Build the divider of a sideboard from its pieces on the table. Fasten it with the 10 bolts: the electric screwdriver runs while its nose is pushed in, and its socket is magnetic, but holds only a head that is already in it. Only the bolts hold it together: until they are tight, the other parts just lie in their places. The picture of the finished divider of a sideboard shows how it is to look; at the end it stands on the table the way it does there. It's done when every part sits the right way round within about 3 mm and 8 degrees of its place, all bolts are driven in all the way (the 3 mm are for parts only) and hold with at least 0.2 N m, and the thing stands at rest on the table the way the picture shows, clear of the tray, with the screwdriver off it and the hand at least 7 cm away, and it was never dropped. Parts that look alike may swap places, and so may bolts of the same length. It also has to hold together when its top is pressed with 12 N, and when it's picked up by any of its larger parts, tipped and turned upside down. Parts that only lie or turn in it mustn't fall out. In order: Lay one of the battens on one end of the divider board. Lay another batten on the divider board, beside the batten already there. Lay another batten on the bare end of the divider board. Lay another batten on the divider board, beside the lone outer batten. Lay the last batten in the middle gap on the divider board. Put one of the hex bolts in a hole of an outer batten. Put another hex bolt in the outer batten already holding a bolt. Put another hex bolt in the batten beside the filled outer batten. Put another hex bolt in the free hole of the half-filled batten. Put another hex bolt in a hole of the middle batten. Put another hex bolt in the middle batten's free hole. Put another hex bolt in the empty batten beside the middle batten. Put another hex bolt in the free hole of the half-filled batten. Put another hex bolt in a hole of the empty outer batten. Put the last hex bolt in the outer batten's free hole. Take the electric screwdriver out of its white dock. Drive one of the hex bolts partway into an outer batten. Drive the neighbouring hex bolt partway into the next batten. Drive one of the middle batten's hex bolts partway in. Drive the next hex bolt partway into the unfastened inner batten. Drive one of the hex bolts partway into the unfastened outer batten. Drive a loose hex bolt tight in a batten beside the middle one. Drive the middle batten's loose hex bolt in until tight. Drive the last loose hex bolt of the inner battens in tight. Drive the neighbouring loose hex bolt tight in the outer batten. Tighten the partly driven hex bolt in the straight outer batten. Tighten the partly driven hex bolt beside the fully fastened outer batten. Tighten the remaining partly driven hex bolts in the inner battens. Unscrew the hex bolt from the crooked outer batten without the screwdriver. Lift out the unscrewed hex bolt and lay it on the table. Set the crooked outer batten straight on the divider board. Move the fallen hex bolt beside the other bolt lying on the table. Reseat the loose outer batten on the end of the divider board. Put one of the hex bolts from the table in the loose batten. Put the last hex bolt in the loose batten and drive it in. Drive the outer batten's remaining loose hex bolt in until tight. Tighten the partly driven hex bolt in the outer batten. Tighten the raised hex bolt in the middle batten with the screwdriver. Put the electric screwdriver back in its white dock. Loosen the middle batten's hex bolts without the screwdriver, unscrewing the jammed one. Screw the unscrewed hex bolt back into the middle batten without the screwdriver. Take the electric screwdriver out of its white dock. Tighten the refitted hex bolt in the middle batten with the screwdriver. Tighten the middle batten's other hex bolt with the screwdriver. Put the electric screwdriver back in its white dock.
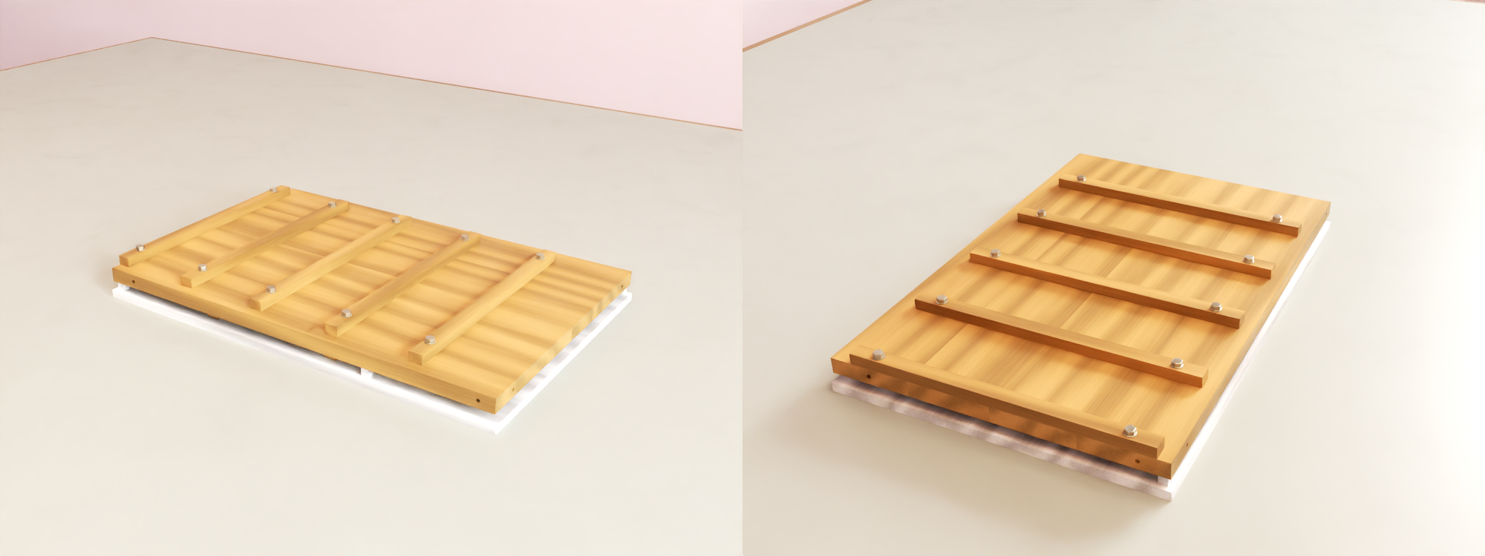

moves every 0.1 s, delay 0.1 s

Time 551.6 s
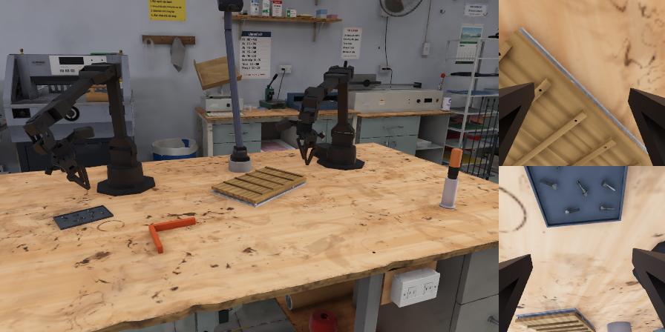C517 R385595501548583528445503584066 L556594560501600504507504400062

L538489496505459514500
L538489496505458514500
L538488497505458514500
L538488496505457513500
L537488495505457513500
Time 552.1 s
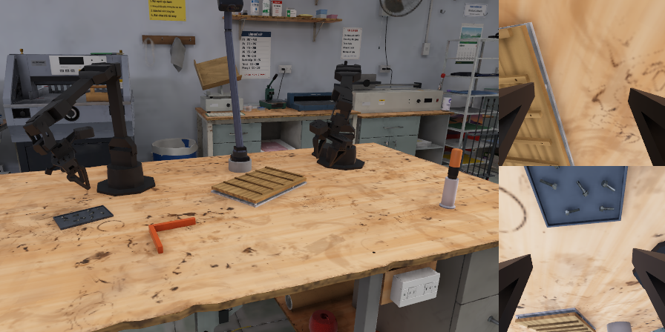C517 R385595501548583528445503584066 L572595559480597510559520422062

L537488494506457513500
L537489494506457514500
L537489494506457514504
L537488494506457514500
L536488493507457514497
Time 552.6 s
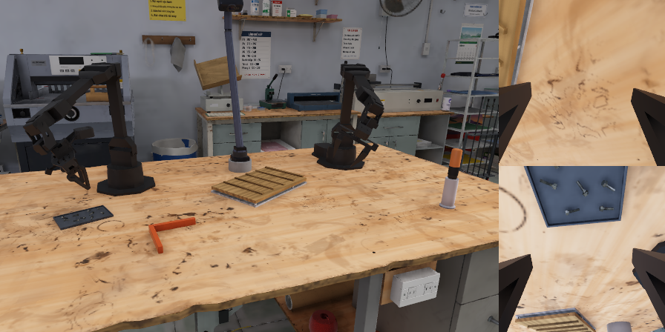C517 R385595501548583528445503584066 L587595557460592503588539473066

L536488492507458515500
L537488492507458515500
L537488492506458515500
L537488491507459515500
L537491491507459516500
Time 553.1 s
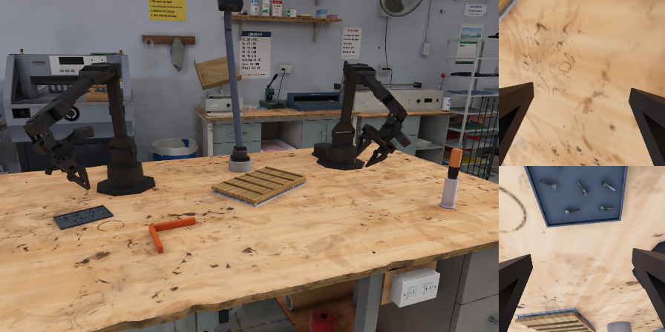C517 R385595501548583528445503584066 L602594555445583487577556532063

L538495491509460517500
L538497491509460518500
L538497490509461519500
L539497490508462520500
L539495489507463520500
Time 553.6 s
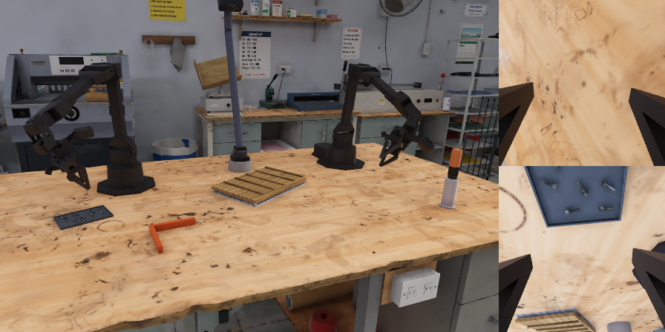C517 R385595501548583528445503584066 L617593552440572466532561573063

L540495490507464520500
L541494490507464521500
L541495490506466521500
L542494489506466522500
L542493488505467522500
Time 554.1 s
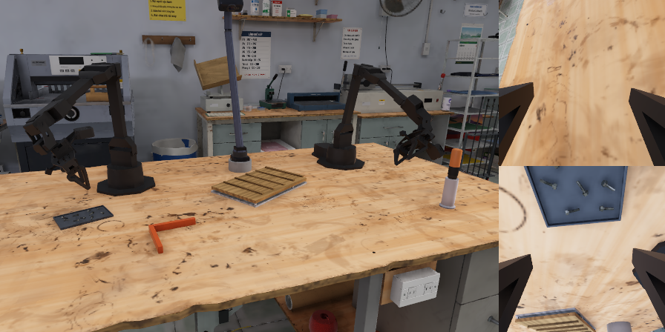C517 R385595501548583528445503584066 L633592548443560444475553581063

L543491487503468522500
L544490486502470521500
L544491487502470522500
L545490487501471523500
L545490488500472523500
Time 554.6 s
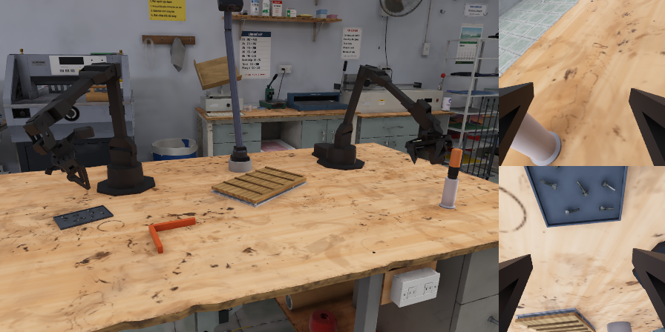C517 R385595501548583528445503584066 L649591545454549426429531564063

L544490488500474522500
L541490489499476520500
L533490491499482515500
L523491493498488509500
hold
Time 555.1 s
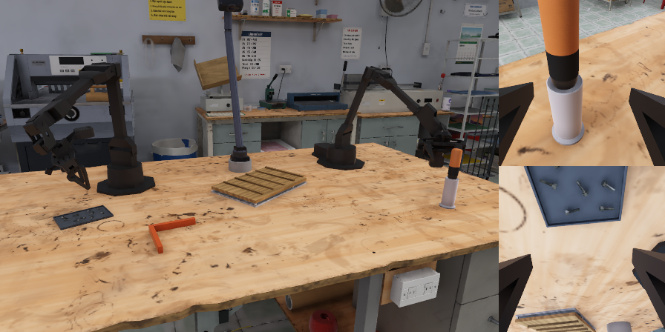C517 R385595501548583528445503584066 L664590541468540414407505537063

L508493496498497501500
hold
hold
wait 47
R498497498498502500496
R494503496499508499500
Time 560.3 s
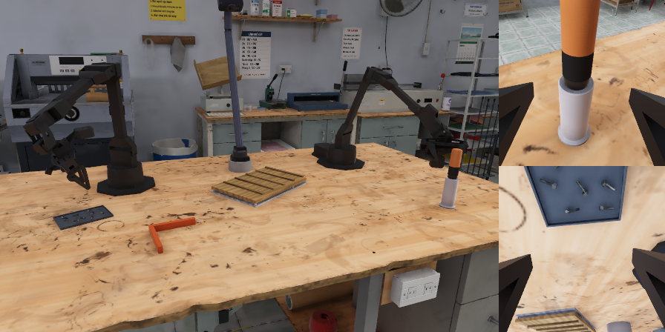C517 R385595502548583528445503584066 L665590541469538413406503534063

R487510493500517498483
R476520488501531496500
R467527484502543494482
R459531482503550493500
R459530482503549493491
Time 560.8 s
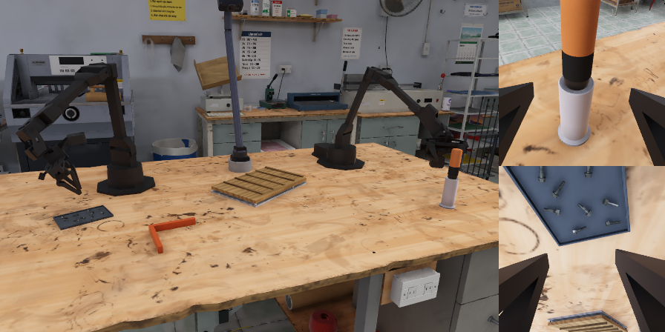C517 R380600499557581515470504595039 L665590541469538413406503534063

R466524485502539494500
R477517489501527496500
R488509493500515497500
R495504496500508499500
hold
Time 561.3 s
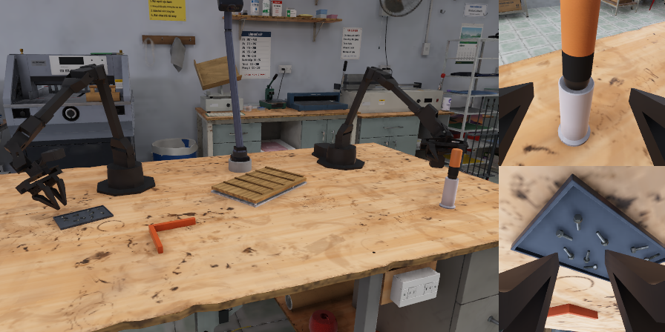C517 R367610494563577487520500598030 L666590541469538413406503534063

hold
hold
hold
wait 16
R500499499500500500493
R500503499
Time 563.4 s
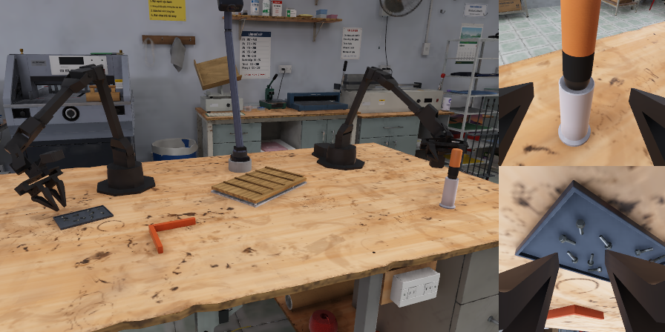C517 R367610493563576486522500598030 L666590541469538413406503534063

R501508500499498500486
R501514499499497501500
R501517499
R502516498
R502513498
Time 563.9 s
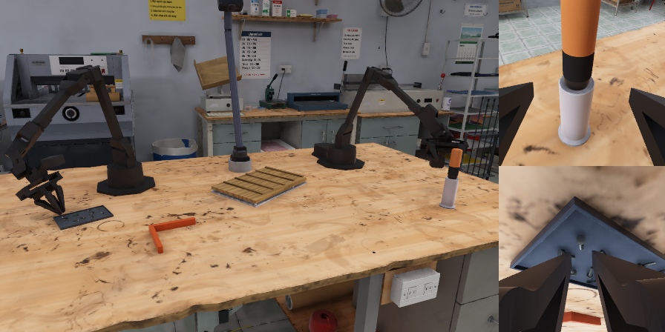C517 R367615493563577487520500598014 L666590541469538413406503534063

R502508498 L503493498
R501505498
R500501499
R499500500499500501500
R499499500499500501486
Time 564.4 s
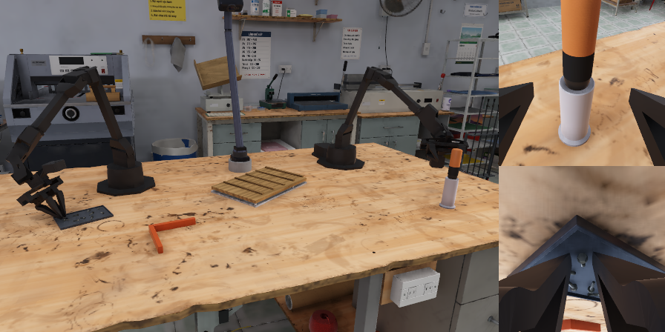C517 R367618493563577487520500598014 L666590541469538413406503534063

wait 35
R498498499
R498493498498500502500
R497488496497500502500
R499479495497499502500
R502471493496497502500
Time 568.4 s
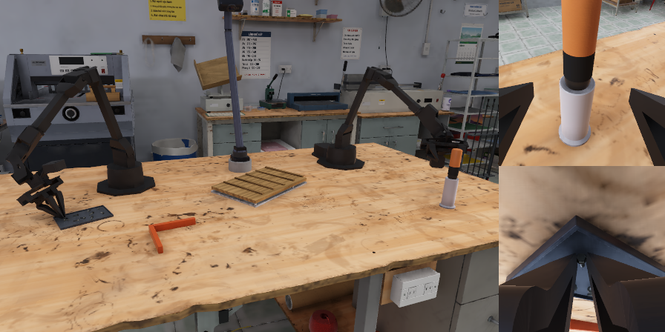C517 R367618493563577487520500598006 L666590541469538413406503534063

R513468487493490504500
R525470480489483505500
R541479474487474506500
R552487470485469506500
R560491470483466506500
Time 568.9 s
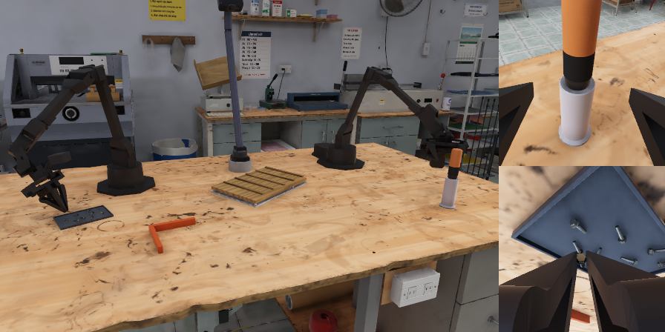C517 R374611489562578491505507600006 L666590541469538413406503534063

R564492471482466506500
R567492474482467505500
R569491477482467503500
R570491482483468502500
R570491487483468501500
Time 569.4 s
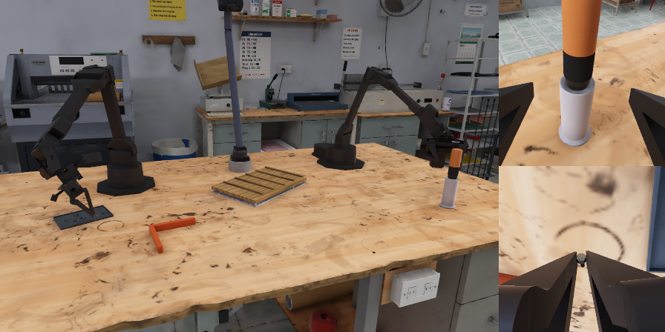C517 R399609480558581503458527587006 L666590541469538413406503534063

R571492492483468500500
R570492495483468500500
R570492500483469499500
R570492504483469498500
R570492509483469497500
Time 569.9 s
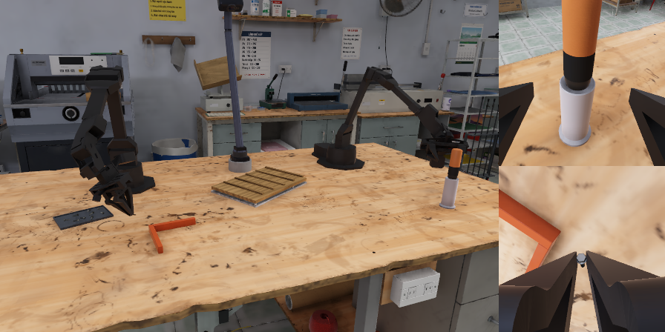C517 R427607479554583512425541552006 L666590541469538413406503534063

R570491512483470497500
R569491516484470496500
R568491521484470496500
R566491525485470495500
R565491529485471495500
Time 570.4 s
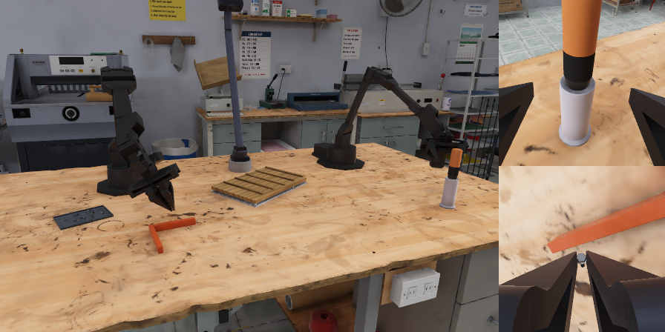C517 R454606486551584518414550507006 L666590541469538413406503534063

R564491532485471494500
R563491534485471493500
R561491537485471493500
R558491540486472492500
R555491543486472492500
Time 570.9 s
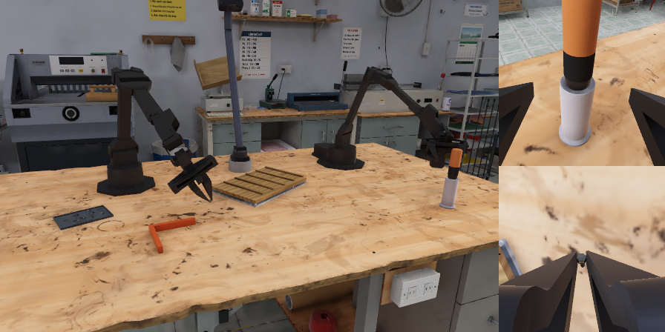C517 R480605502548585523426553459006 L666590541469538413406503534063

R553491546487472491500
R552491549487472491500
R550491552488473491500
R547491554488473490500
R544490556488473490500
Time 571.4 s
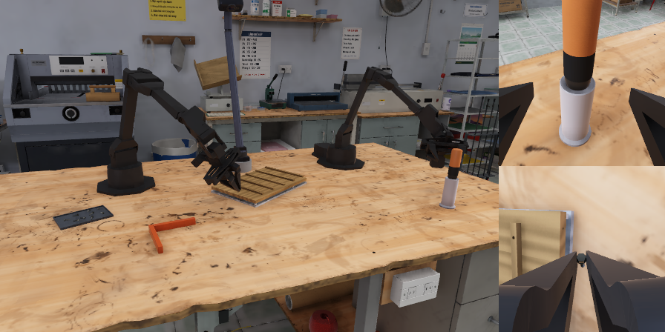C517 R497604520546584528451550429006 L666590541469538413406503534063

R541490558488473489500
R539489559489474489500
R536489561489474489500
R533490562490474489500
R530490564490474488500
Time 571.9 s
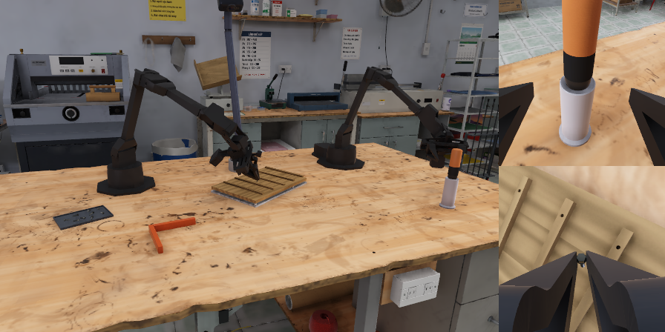C517 R512603544544583533488542410006 L666590541469538413406503534063

R527489566490474488500
R524489567491474487500
R521489568491474487500
R518489568492475487500
R516488569492476487500
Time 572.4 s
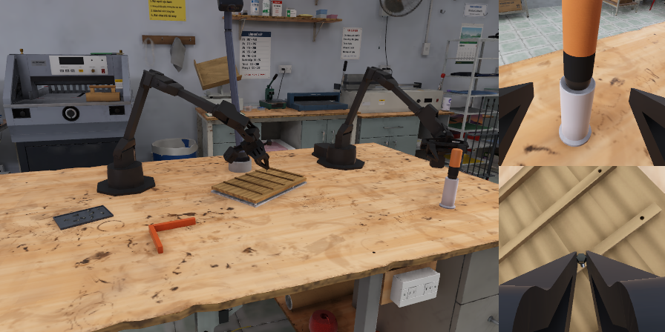C517 R521602574542582539532527409006 L666590541469538413406503534063

R513488570493475487500
R511489570493476486500
R507494563494479488500
R504499553494486490500
R503504536496495493500
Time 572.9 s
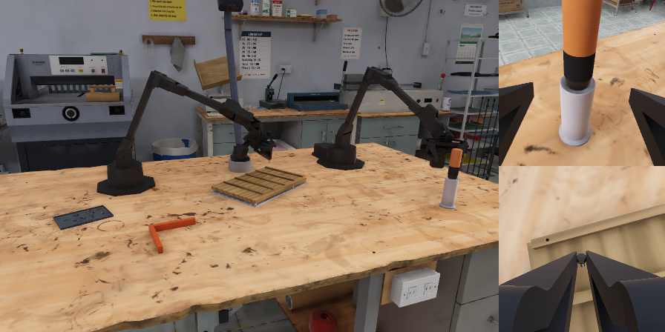C517 R523602601539580545563512423006 L666590541469538413406503534063

R503508520498502496500
R502509507499506498500
R502507501
R502502500
R501499501500502499500
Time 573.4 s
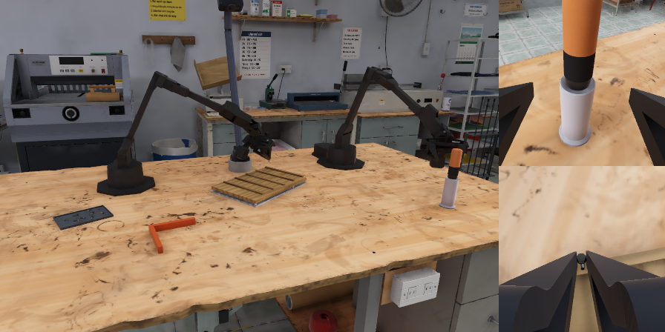C517 R523606608543580542562508422006 L666590541469538413406503534063

R501497501500501499500
hold
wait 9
R501497501500501499500
R501499501500502499500
R501502501501504500500
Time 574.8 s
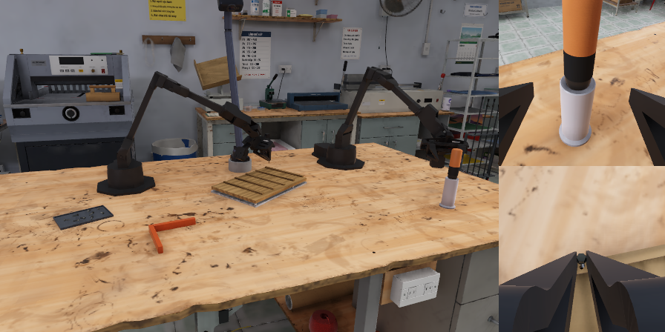C517 R523607607543580541561508421006 L666590541469538413406503534063

R500505502501505500500
R500506502501506500500
R500505502500505499500
R501504502500504499500
R501503502
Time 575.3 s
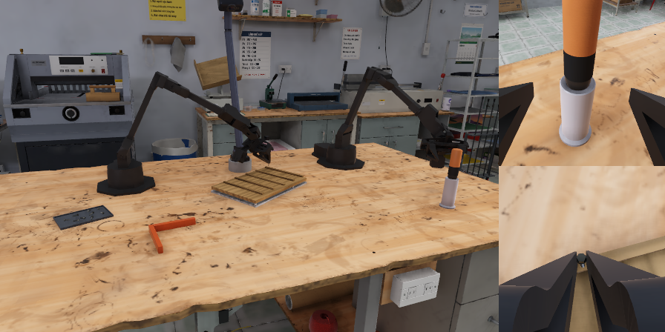C517 R523610607545581539556509417006 L666590541469538413406503534063

R503501502500502499500
R505497502
R506495502500501498500
R506494502
R506493502
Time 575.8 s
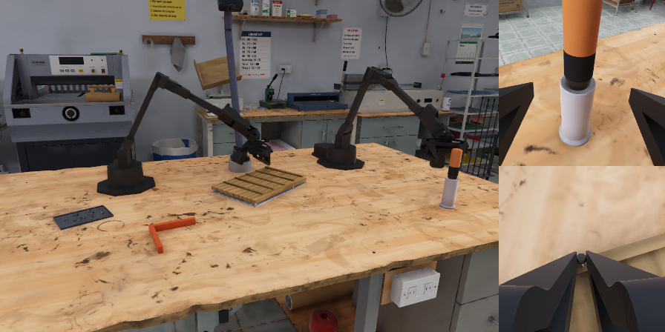C517 R523612608545581538554509416006 L666590541469538413406503534063

hold
hold
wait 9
R506491502501500497514
R506492502501500497508
hold
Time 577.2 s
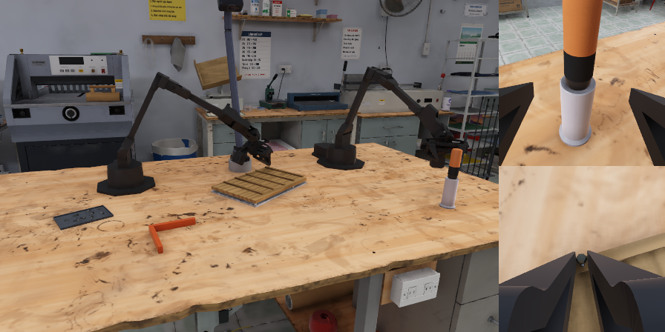C517 R523612608545581538554509416012 L666590541469538413406503534063

R505492501
R505491501
R503486500
R500479498
R497470496
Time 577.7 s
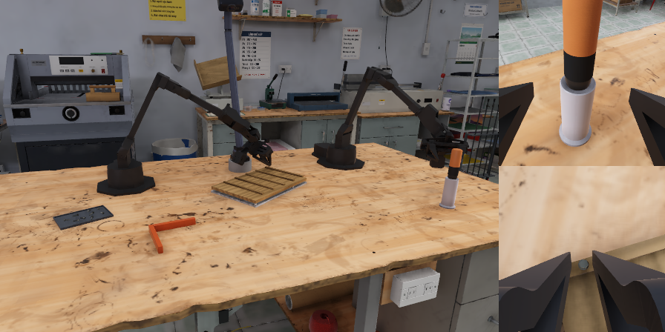C517 R523612608545581538554509416014 L666590541470538413406503534063

R494459493500500497506
R493449486499501496500
R492446478498501496500
R493455462495502496500
R495467446492502496500
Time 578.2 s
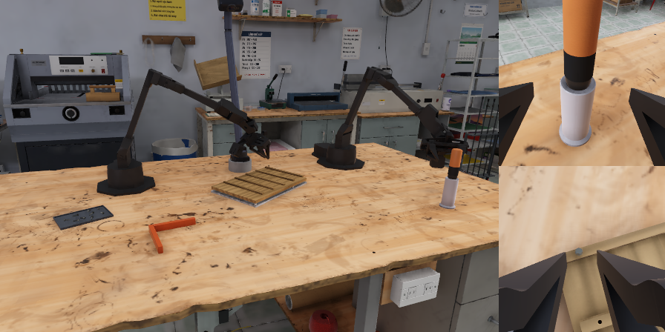C517 R520602604545581537554508416020 L666590541470538413406503534063

R495480433489504497500
R494486428488505498505
R490489427487505499500
R487489429487504500497
R483489430487504500500
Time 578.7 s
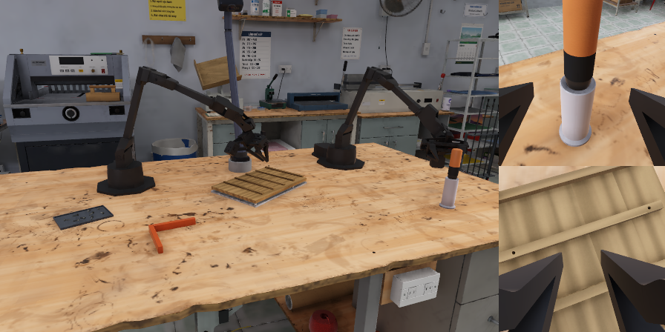C517 R517601575545587520549494413022 L666590541470538413406503534063

R481490431487504501500
R477490432487505501500
R475491432487504502500
R471491433488504503500
R468491434488505503505
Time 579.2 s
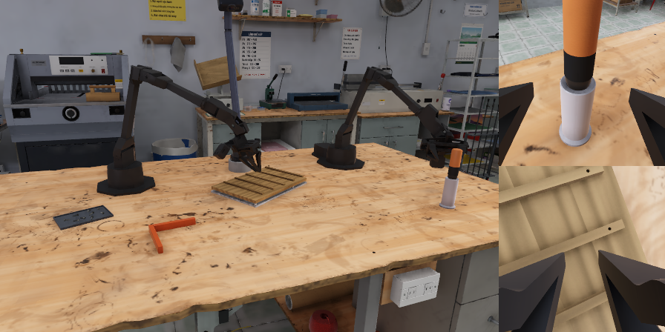C517 R508602548540591502545483412022 L666590541470538413406503534063

R464492436488505504500
R461492438488505504500
R457493441489504506497
R455493443489505506500
R452493446490505507500
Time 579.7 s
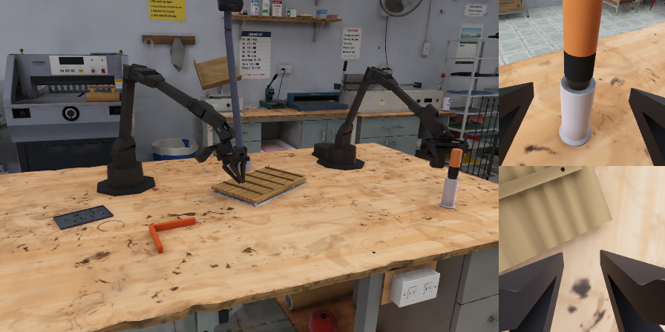C517 R494604526532594488541475412024 L666590541470538413406503534063

R449493448490505508500
R447493451490505508500
R444494453491505509500
R442495457491505509505
R440495460492505510500
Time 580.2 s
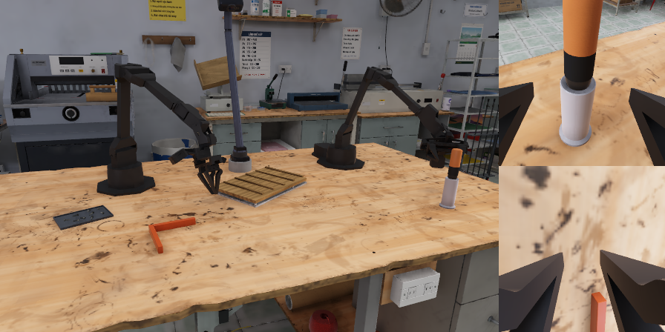C517 R473606506517595476539471413025 L666590541470538413406503534063

R438495465493505511500
R436495468493505511500
R434495471494505512500
R432496474495505512500
R430496479496505512503
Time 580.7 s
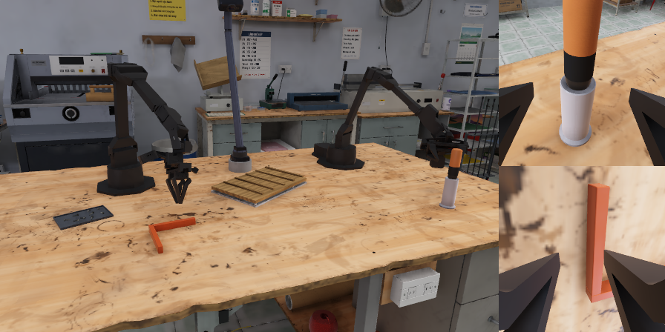C517 R445608492497595468538472412029 L666590541470538413406503534063

R429496483497505513500
R428496489497505513497
R428497493498505513496
R427497499499505513500
R427497503500505514500
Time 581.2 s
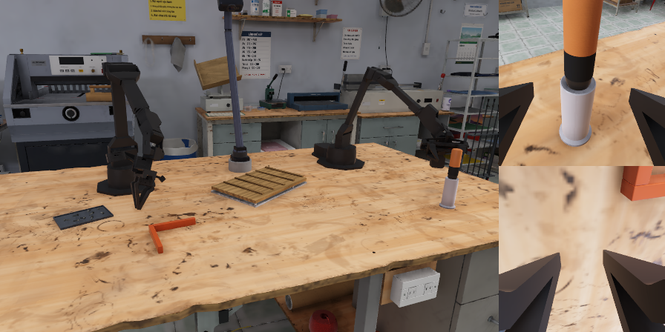C517 R419610488479592468537477410028 L666590541470538413406503534063

R428498508501505514500
R429498512502505514500
R430499518504505514505
R432499523505505513500
R437499527505505512497
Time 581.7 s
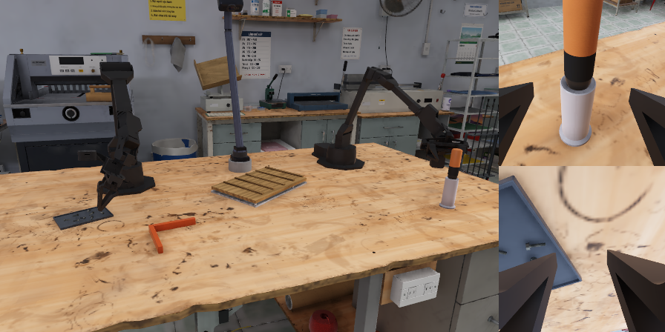C517 R391612493459588475533489406033 L666590541470538413406503534063

R443499528505504511500
R457498523504503509500
R472497516502502506500
R486496508
hold
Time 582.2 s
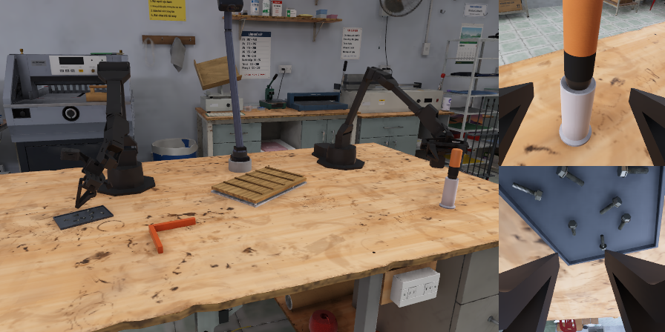C517 R372613502447583484529500404030 L666590541470538413406503534063

hold
hold
hold
hold
R498496499
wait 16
R499496499
hold
hold
hold
hold
hold
hold
hold
hold
R499496499499500500493
R499500499
